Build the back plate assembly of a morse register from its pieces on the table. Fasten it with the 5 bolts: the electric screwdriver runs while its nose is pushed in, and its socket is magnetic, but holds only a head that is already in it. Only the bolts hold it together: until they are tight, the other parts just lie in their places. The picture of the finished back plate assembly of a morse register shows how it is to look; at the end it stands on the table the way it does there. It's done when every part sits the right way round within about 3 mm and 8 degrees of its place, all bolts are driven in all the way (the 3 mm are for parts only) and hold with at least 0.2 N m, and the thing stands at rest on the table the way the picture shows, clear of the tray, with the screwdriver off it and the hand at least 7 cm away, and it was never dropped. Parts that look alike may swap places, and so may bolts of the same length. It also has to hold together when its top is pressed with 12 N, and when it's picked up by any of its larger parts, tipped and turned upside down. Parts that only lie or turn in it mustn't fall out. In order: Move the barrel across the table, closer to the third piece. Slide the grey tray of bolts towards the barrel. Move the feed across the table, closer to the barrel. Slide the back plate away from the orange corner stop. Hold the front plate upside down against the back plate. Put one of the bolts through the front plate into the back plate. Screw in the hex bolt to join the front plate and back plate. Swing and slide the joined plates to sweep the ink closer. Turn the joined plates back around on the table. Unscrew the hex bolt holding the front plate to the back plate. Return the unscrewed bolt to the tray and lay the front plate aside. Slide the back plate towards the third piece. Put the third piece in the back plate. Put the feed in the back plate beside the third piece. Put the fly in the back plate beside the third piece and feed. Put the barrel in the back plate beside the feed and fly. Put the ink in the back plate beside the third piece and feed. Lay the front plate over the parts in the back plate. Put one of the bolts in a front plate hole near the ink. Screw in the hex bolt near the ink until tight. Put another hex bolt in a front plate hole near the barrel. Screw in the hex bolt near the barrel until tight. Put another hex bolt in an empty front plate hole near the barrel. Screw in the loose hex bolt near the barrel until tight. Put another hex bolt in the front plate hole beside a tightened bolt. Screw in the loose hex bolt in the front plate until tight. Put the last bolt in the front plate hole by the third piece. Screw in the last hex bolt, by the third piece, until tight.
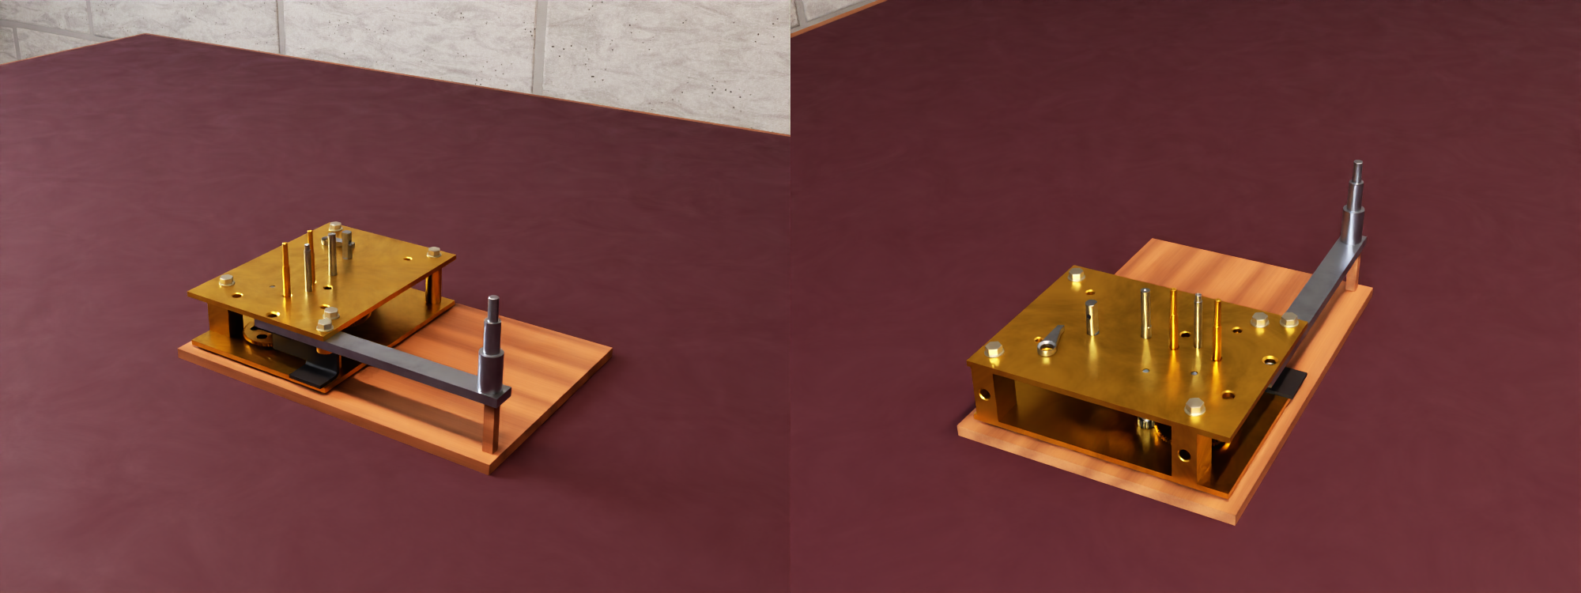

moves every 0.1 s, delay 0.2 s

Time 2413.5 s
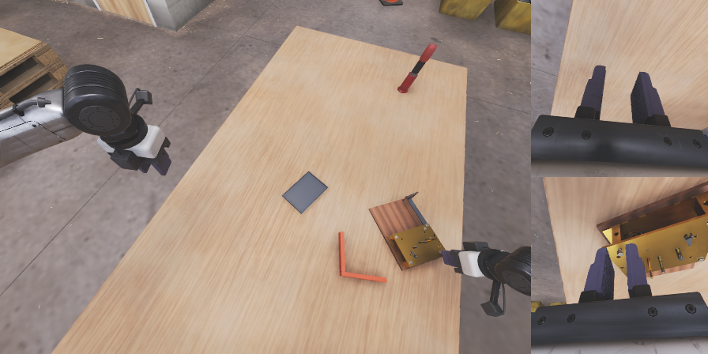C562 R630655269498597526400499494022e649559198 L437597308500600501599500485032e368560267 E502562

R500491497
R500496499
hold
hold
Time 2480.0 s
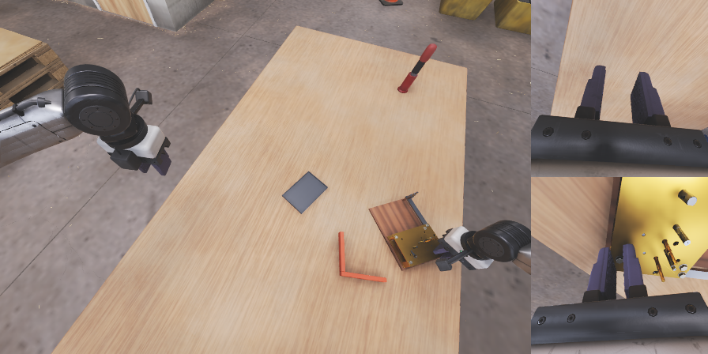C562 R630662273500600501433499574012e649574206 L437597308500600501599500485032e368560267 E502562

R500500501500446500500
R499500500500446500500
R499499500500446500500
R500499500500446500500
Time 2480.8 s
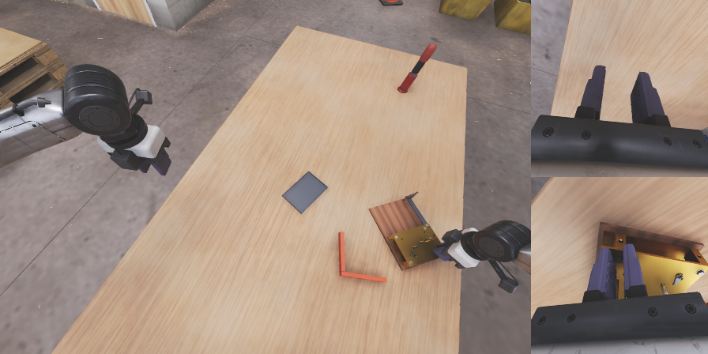C562 R630662273499600500429499429012e649573206 L437597308500600501599500485032e368560267 E502562

R501500500500446500500
R500500500500445500500
R500500500500445500500
R500500500500446500500
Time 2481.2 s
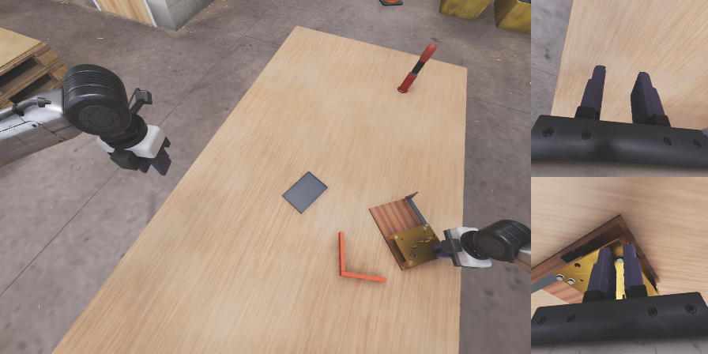C562 R630662273500600499502499400012e649574206 L437597308500600501599500485032e368560267 E502562

R500500499501446500500
R500500500501446500500
R500500500500446500500
R500500500500446500500
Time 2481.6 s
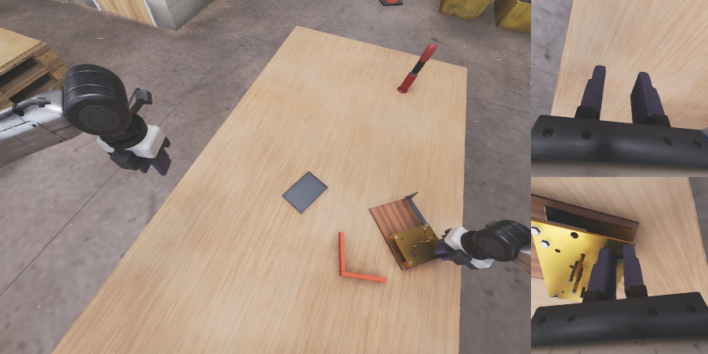C562 R631662273500600500573500432012e649573206 L437597308500600501599500485032e368560267 E502562

R500500500500456500497
R500500500500476500497
R500500500500493500497
R500500500500500500497
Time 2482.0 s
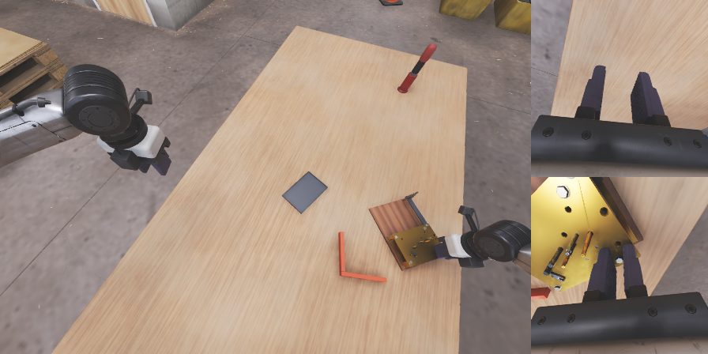C562 R631662273501600500600499494012e649573206 L437597308500600501599500485032e368560267 E502562

R500500500500501500497
hold
hold
hold
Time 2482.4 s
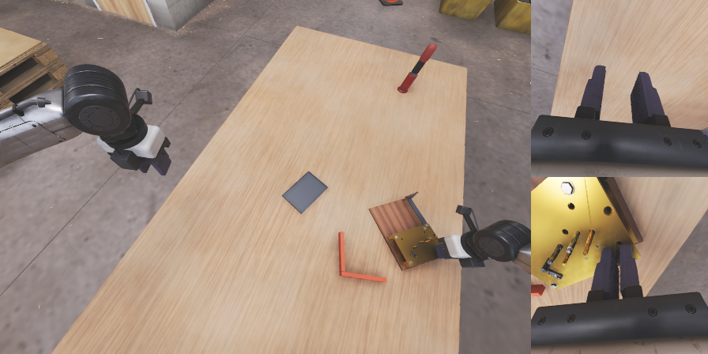C562 R631662273501600500600499496006e649573206 L437597308500600501599500485032e368560267 E502562

R500500500500511500500
R500500500500533500500
R500500500500551500500
R500500500500558500500
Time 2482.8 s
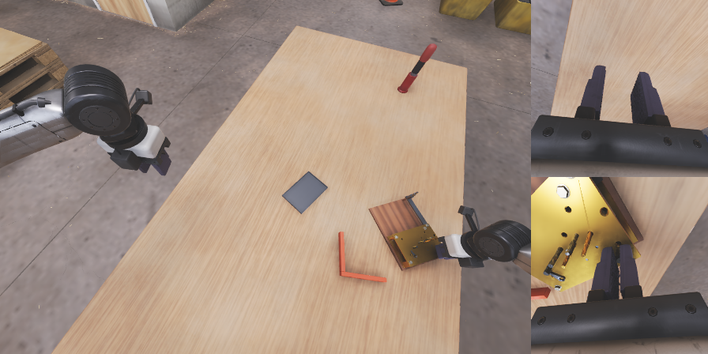C562 R631662273501600500599499484006e649573206 L437597308500600501599500485032e368560267 E502562

R500500500500559500500
R500500500500559500500
R500500500500559500500
R500500500500559500500
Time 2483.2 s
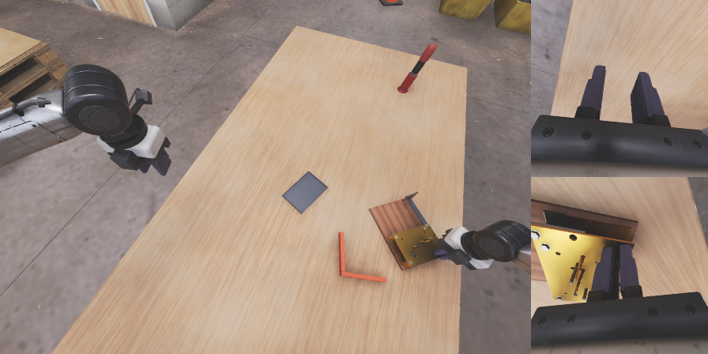C562 R631662273500600500553500415006e649573206 L437597308500600501599500485032e368560267 E502562

R500500500500559500500
R500500500500559500500
R500500500500559500500
R500500500499559500500
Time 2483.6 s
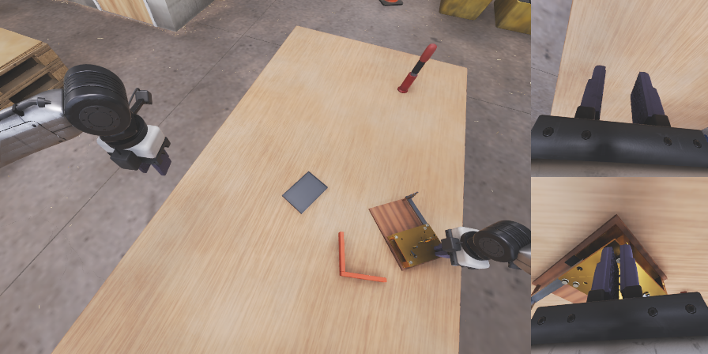C562 R630662273500600500469500405006e649573206 L437597308500600501599500485032e368560267 E502562

R500500500499559500500
R500500500500559500500
R500500500500559500500
R500500500500559500500
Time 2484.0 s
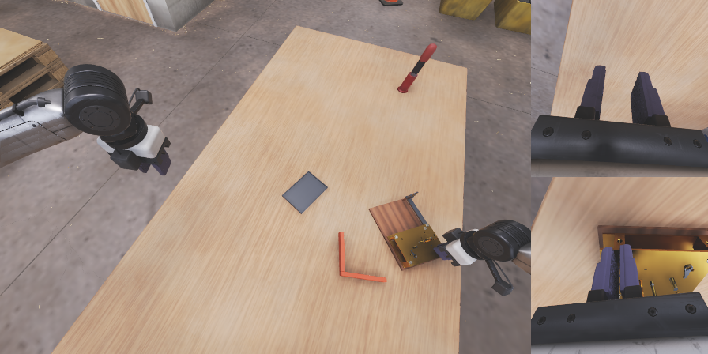C562 R630662273499600500407499463006e649574206 L437597308500600501599500485032e368560267 E502562

R500500500500559500500
R500500500500559500500
R500500500500559500500
R500500500500559500500
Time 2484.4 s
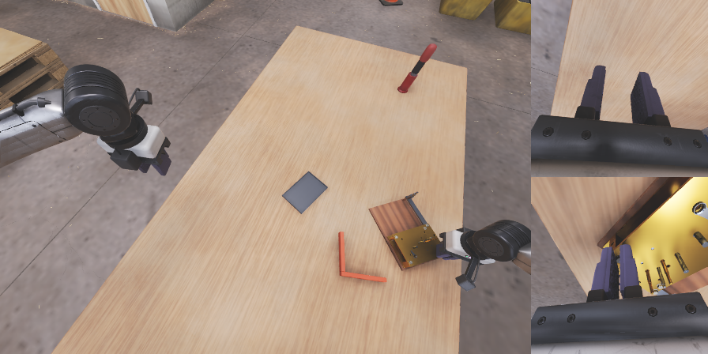C562 R630662273499600500412499547006e649574206 L437597308500600501599500485032e368560267 E502562

R500500500500559500500
R500500500500559500500
R500500500500559500500
R500500500500559500500
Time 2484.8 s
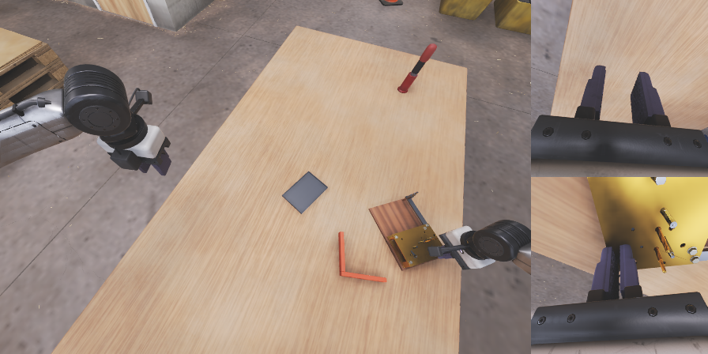C562 R630662273500600501479499598006e649574206 L437597308500600501599500485032e368560267 E502562

R499500500500548500506
R499500500500525500500
hold
hold
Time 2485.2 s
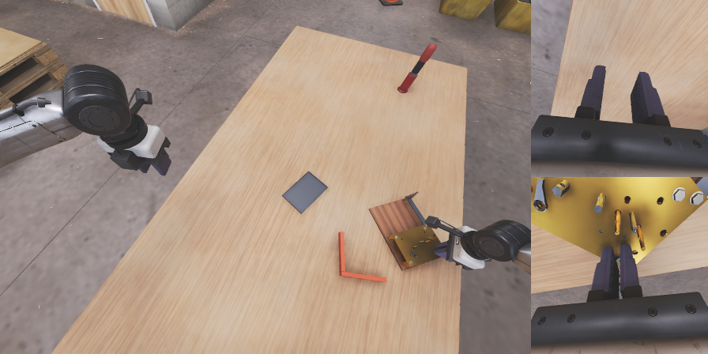C562 R630662273500600500552500586006e649574206 L437597308500600501599500485032e368560267 E502562

hold
hold
hold
hold
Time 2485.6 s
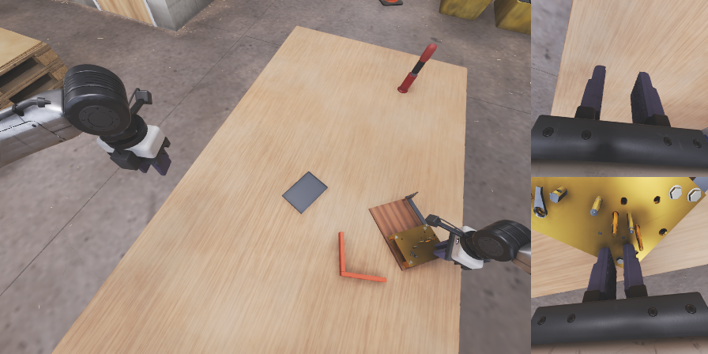C562 R630662273500600500553500585012e649574206 L437597308500600501599500485032e368560267 E502562

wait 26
R500500500500487500500
R501500501500464500500
R501500501501448500500
R500500500501442500500
R500500500500441500500
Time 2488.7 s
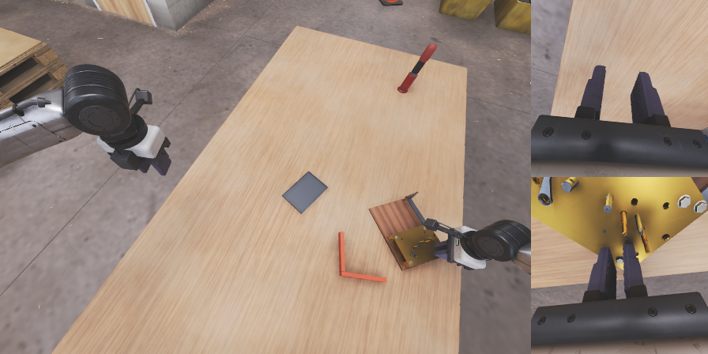C562 R630662274500600500531500595012e649574206 L437597308500600501599500485032e368560267 E502562

R500500500500441500500
R500500500500441500500
R500500500500441500500
R500500500500441500500
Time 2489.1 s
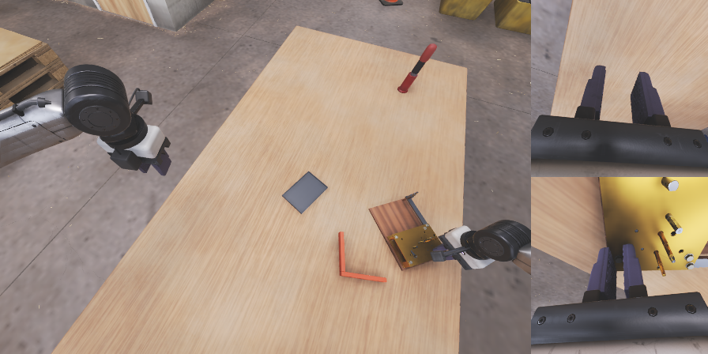C562 R630662274499600501448499585012e649574206 L437597308500600501599500485032e368560267 E502562

R500501500500441500500
R500500500500441500500
R500500499500441500500
R500500499500441500500
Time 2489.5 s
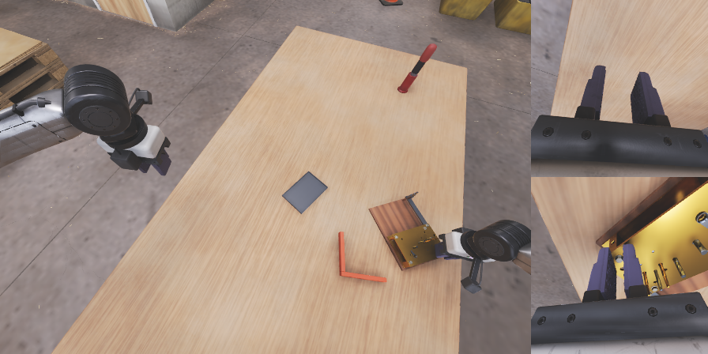C562 R630662273499600500401499515012e649574206 L437597308500600501599500485032e368560267 E502562

R500500500500441500500
R500500500500441500500
R500499500500441500500
R500499500501441500500
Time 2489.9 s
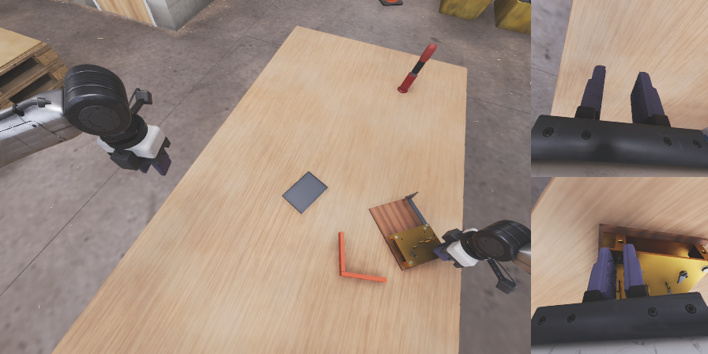C562 R630662273499600499425499434012e649574206 L437597308500600501599500485032e368560267 E502562

R500499500501442500500
R500500500500441500500
R500500501500441500500
R500501500500441500500
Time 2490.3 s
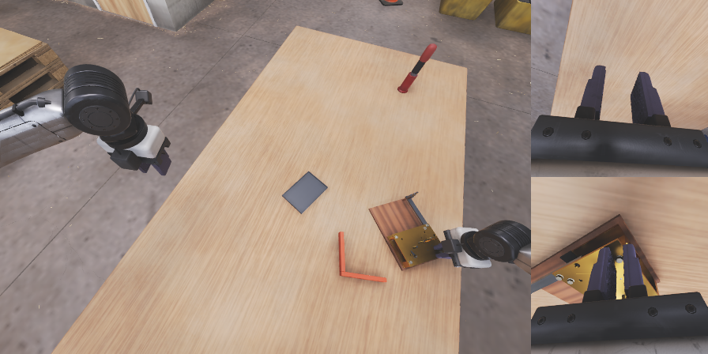C562 R630662273500600500502500400012e649573206 L437597308500600501599500485032e368560267 E502562

R500500500500441500500
R500500500500441500500
R500500500500441500500
R501500499500454500497
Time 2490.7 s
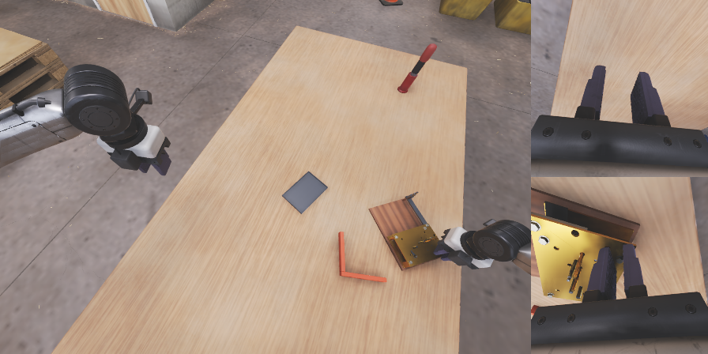C562 R631662273500600499578499438012e649574206 L437597308500600501599500485032e368560267 E502562

R500500500500478500505
R500500500500494500500
R500500500500499500505
hold
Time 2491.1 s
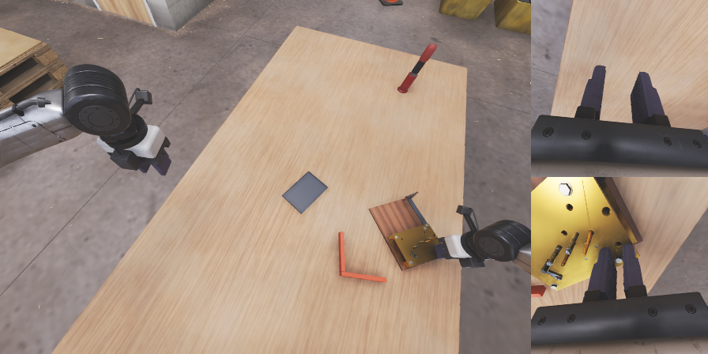C562 R631662273501600500600499496008e649574206 L437597308500600501599500485032e368560267 E502562

R500500500500501500505
R500500500500513500500
R500501500500534500500
R500501500500549500500
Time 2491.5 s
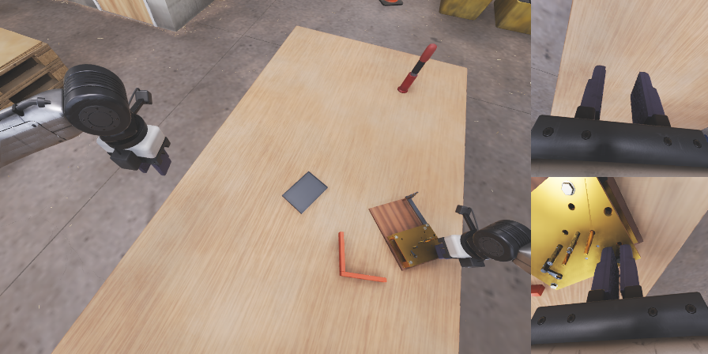C562 R631662273501600500600499496006e649574206 L437597308500600501599500485032e368560267 E502562

R500500500500555500500
R500500500500556500500
R500500500500555500500
R500500500500555500500
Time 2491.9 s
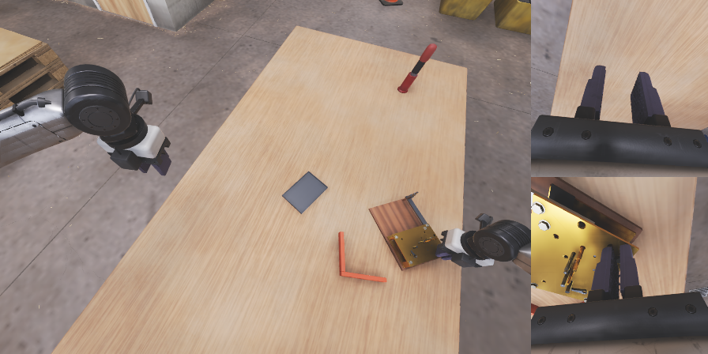C562 R631662273500600500578499438006e649574206 L437597308500600501599500485032e368560267 E502562

R500500500500555499500
R500500500500555500500
R500500500500556500500
R500500500500556500500
